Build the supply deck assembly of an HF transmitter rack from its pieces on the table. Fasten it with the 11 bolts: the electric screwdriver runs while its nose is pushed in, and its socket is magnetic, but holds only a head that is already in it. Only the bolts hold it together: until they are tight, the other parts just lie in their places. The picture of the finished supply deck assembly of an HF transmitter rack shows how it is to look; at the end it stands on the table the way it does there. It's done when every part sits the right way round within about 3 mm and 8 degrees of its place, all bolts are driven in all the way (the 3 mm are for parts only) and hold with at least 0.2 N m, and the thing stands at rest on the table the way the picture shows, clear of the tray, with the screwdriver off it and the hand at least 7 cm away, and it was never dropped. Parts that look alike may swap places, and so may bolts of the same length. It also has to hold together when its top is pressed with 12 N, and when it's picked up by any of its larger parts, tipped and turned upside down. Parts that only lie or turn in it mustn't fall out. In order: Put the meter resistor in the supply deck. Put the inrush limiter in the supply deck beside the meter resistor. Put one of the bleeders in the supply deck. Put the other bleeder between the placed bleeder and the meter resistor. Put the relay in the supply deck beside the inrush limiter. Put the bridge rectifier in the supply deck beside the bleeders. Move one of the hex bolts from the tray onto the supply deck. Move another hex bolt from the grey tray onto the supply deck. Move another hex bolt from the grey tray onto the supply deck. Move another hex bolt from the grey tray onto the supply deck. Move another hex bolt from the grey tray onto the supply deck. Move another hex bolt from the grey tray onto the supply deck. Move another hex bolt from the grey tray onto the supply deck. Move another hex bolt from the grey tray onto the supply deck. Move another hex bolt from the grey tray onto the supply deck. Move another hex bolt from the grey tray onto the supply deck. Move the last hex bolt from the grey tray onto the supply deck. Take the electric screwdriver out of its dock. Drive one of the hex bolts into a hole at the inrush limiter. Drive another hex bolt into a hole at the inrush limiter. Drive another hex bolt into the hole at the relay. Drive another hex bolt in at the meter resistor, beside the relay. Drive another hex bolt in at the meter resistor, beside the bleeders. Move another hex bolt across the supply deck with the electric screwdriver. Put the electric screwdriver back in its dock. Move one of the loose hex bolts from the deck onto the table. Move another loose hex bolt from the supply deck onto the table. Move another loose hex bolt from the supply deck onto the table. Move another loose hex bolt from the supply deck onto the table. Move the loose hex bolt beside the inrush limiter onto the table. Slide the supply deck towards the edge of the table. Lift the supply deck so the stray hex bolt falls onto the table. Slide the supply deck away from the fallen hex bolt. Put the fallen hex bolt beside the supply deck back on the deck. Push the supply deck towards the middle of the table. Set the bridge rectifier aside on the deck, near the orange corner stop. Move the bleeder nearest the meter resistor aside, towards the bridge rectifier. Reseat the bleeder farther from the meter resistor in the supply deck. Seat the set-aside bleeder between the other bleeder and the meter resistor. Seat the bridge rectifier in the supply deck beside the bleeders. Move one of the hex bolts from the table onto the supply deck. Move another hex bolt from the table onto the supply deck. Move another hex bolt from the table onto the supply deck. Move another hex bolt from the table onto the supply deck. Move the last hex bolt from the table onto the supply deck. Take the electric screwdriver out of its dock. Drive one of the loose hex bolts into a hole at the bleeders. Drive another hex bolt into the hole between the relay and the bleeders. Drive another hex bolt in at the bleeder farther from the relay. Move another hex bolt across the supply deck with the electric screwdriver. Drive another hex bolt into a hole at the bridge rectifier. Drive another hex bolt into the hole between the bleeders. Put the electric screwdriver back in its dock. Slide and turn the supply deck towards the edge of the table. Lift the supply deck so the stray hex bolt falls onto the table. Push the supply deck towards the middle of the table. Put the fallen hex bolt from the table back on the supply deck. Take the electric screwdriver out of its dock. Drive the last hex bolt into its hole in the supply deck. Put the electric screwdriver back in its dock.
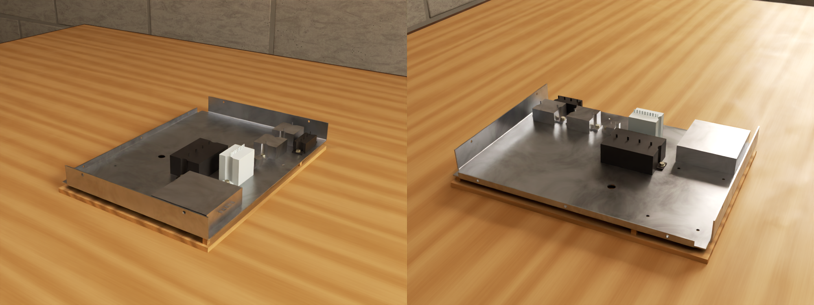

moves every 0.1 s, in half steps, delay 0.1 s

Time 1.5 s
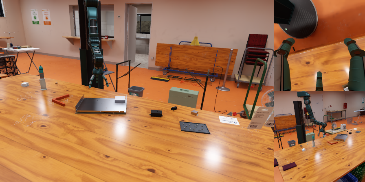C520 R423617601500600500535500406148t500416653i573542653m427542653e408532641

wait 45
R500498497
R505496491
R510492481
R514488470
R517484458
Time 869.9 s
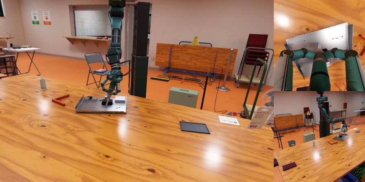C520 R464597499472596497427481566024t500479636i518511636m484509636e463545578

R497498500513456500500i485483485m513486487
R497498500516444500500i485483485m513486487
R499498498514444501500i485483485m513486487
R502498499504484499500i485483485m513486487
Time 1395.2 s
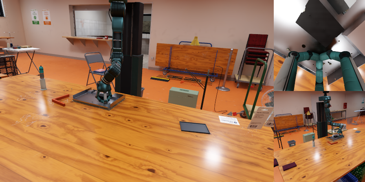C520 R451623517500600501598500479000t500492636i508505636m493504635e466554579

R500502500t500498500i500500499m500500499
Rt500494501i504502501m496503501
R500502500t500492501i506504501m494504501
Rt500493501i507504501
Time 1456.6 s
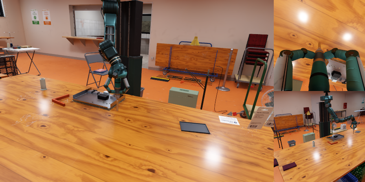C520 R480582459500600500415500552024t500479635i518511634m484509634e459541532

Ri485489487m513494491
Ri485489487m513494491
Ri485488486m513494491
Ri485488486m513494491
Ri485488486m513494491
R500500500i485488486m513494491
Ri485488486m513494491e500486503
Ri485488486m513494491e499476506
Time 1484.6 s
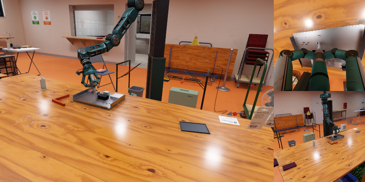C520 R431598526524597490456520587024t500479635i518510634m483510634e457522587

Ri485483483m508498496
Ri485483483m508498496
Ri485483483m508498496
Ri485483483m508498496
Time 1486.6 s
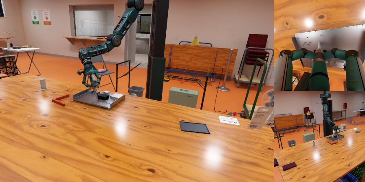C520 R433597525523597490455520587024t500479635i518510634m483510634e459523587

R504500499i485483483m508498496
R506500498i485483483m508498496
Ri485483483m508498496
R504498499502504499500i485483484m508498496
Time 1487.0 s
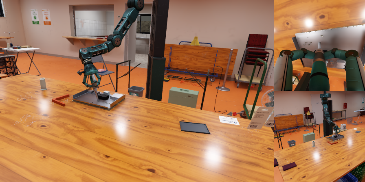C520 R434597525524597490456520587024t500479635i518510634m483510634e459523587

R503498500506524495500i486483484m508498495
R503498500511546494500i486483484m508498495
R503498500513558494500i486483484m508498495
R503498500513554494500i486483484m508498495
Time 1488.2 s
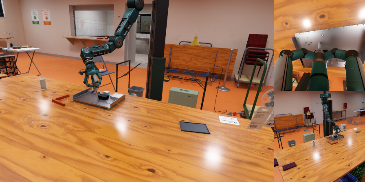C520 R436597524518598492455515588024t500479635i518510634m483510634e463526588

R521498491508500522500i485483484m509498495
R519500492509500521500i485483484m509497495
R512502495i485483484m509497495
Ri485483484m509497495
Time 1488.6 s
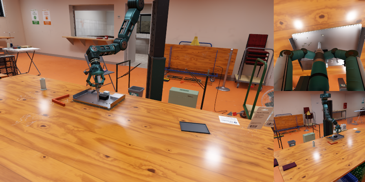C520 R440597522502600499453502588024t500479635i518510634m483510634e471529589

R500498500500500500500i485483484m509497495
Ri485483484m509497495
Ri485483484m509497495
Ri485483484m509497495
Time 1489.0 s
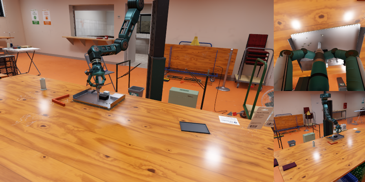C520 R440597522501600500453500588024t500479635i518510634m483510634e472530589

Ri485483484m509497495
Ri485483484m509497495
Ri485483484m509497495
Ri485483484m509497495
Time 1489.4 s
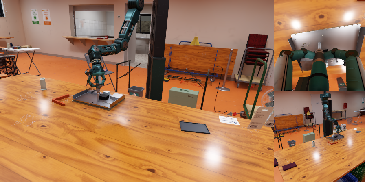C520 R440597522501600500453500588024t500479635i518510634m483510634e472530589

Ri485483484m509497495
Ri485483484m509497495
Ri485483484m509497495
Ri485483484m509497495
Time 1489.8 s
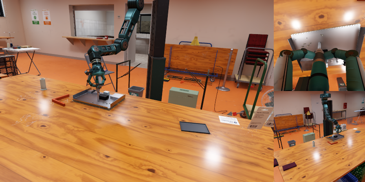C520 R440597522501600500453500588024t500479635i518510634m483510634e472530589

Ri485483484m509497495
Ri485483484m509497495
Ri485483484m509497495
Ri485483484m509497495
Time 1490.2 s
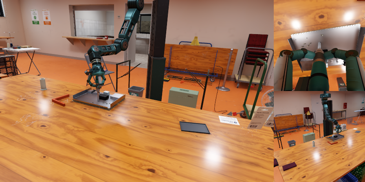C520 R440597522501600500453500588024t500479635i518510634m483510634e472530589

Ri485483484m509497495
Ri485483484m509497495
Ri485483484m509497495
Ri485483484m509497495
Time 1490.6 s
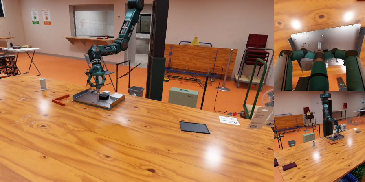C520 R440597522501600500453500588024t500479635i518510634m483510634e472530589

Ri485483484m509497495
Ri485483484m509497495
Ri485483484m509497495
Ri485483484m509497495
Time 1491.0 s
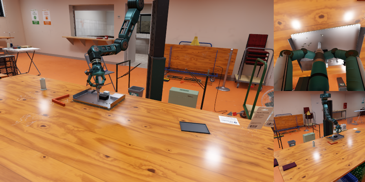C520 R440597522501600500453500588024t500479635i518510634m483510634e472530589

Ri485483484m509497495
Ri485483484m509497495
Ri485483484m509497495
Ri485483484m509497495
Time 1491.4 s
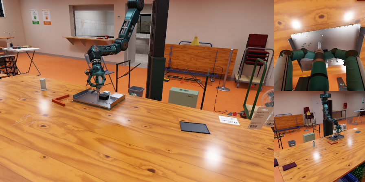C520 R440597522501600500453500588024t500479635i518510634m483510634e472530589

Ri485483484m509497495
Ri485483484m509497494
Ri485483484m509497494
Ri485483484m509497494
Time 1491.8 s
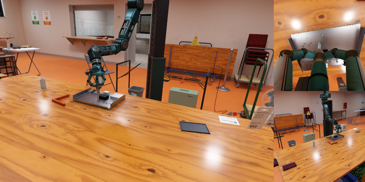C520 R440597522501600500453500588024t500479635i518510634m483510634e472530589

Ri485483485m509497495
Ri485483485m509497495
Ri485483484m509497494
Ri485483484m509497494
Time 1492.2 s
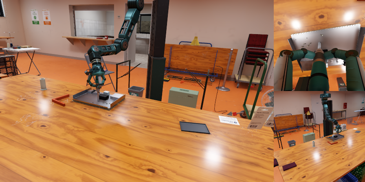C520 R440597522501600500453500588024t500479635i518510634m483510634e472530589

Ri485483484m509497494
Ri485483485m509497495
Ri485483485m509497495
Ri485483484m509497494
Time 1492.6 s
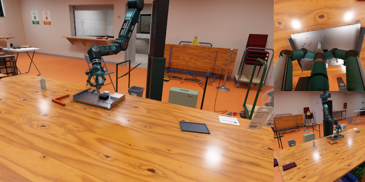C520 R440597522501600500453500588024t500479635i518510634m483510634e472530589

Ri485483484m509497494
Ri485483485m509497495
Ri485483485m509497495
Ri485483485m509497495
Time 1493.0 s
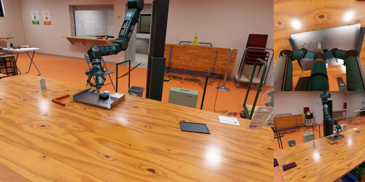C520 R440597522501600500453500588024t500479635i518510634m483510634e472530589

Ri485483484m509497494
Ri485483484m509497494
R500496500i485483485m509497495
R498490501i485483485m509497495
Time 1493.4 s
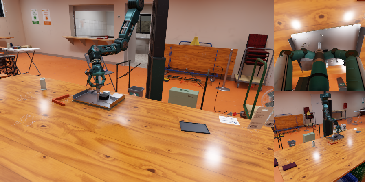C520 R440597522501600500453500588024t500479635i518510634m483510634e472530589

R500482503i485483485m509497495
R499472506i485483484m509497494
R496464511i486483485m509497494
R490462526i486483485m509497494
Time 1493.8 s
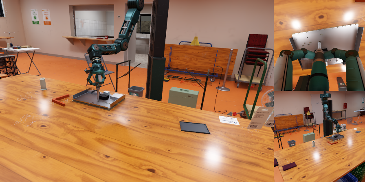C520 R440594523501600500453500588024t500479635i518510634m483510634e472530589

R483466545i486483485m509497494
R474476566i486483485m509497494
R467486582i486483485m509497494
R462494592i486483485m509497494
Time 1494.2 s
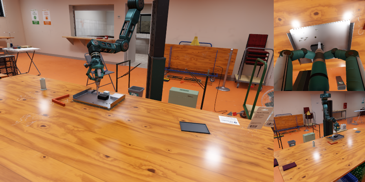C520 R437587531500600500453500588024t500479635i518510634m483510634e473532595

R460500596i486483485m509497494
R460504590i486483485m509497494
R465510576i486483485m509497494
R470514558i486483485m509497494
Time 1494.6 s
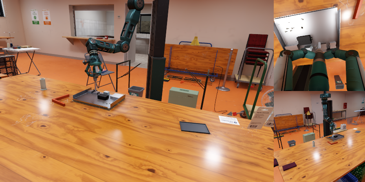C520 R429587551501600499453501588024t500479635i518510634m483510634e474535604

R479518541i486483485m509497494
R486518524i486483485m509497494
R495516509i486483485m509497494
R500510503i486483485m509497494
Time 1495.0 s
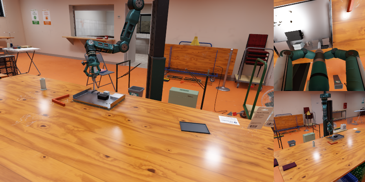C520 R424590560501600500453501588024t500479635i518510634m483510634e473535607

R500504500i486483485m509497494
Ri486483485m509497494
R500498500i486483485m509497494
Ri486483485m509497494
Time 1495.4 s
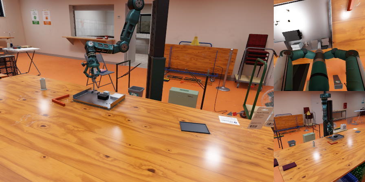C520 R424592561501600500453500588024t500479635i518510634m483510634e473535607

Ri486483485m509497494
Ri486483485m509497494
Ri486483485m509497494
Ri486483485m509497494
Ri486483485m509497494
Ri486483485m509497494
Ri486483485m509497494
Ri486483485m509497494
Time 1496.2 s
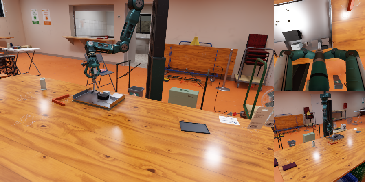C520 R424592561501600500453500588024t500479635i518510634m483510634e473535607

Ri486483485m509497494
Ri486483485m509497494
R501500502i486483485m509497494
R501502502i486483485m509497494
R503508503i486483485m509497494
R503512503i486483485m509497494
R501510502i486483485m509497494
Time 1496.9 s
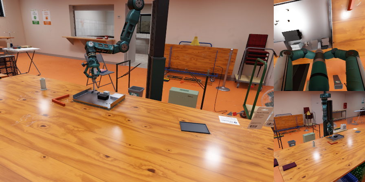C520 R424593561501600500453500588024t500479635i518510634m483510634e473535608

R500504500i486483485m509497494
Ri486483485m509497494
Ri486483485m509497494
Ri486483485m509497494
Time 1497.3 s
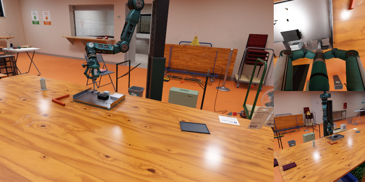C520 R424594561501600500453500588024t500479635i518510634m483510633e473535608

Ri486483485m509497494
Ri486483485m509497494
Ri486483485m509497494
Ri486483485m509497494
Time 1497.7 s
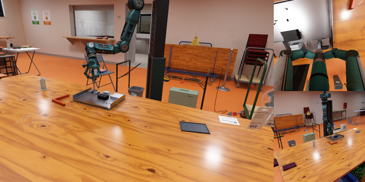C520 R424594561501600500453500588024t500479635i518510634m483510633e474535608

Ri486483485m509497494
Ri486483485m509497494
Ri486483485m509497494
Ri486483485m509497494
